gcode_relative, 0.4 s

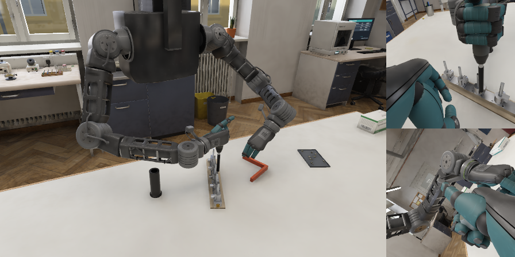R 311 91 241, -78 63 6, 63 78 2, 0, tips 66 95 80, 22 35 70, 5 31 62, -11 34 68. L 418 150 132, -35 -13 -93, -37 93 1, 1, tips 17 -35 106, 18 -58 108, 6 -43 74, -10 -40 66. Base. Camera 997 -493 685, -74 49 -46, 55 84 1

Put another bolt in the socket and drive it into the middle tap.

T1 G91 G1 X0.6 Y-1.9 Z-6.4
